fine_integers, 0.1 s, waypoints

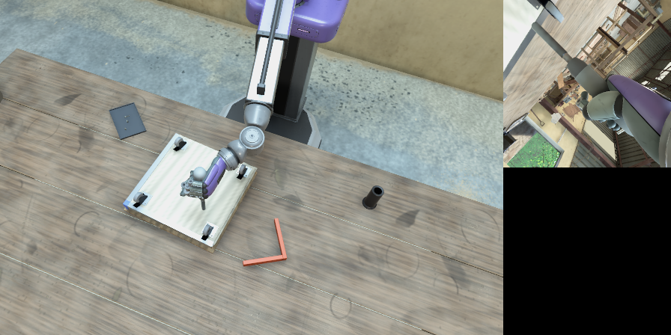R 875 -23 243, 39 -92 -5, 90 39 -20, 0, tips 35 65 102, 19 32 74, 6 29 74, -8 26 68, -20 27 70. Base. Camera 1275 283 1107, -51 -14 -85, -35 94 5
87499,-2335,24271,8011,15234,-10371,0,3541,6477,10171,1853,3198,7447,558,2905,7366,-809,2598,6848,-1955,2728,6986,0,0,0

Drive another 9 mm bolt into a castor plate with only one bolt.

86310,-4138,24716,7756,15360,-10156,22,3437,6559,10122,1923,3101,7205,542,2902,7429,-758,2894,5253,-1727,2671,4992,-7,16,0
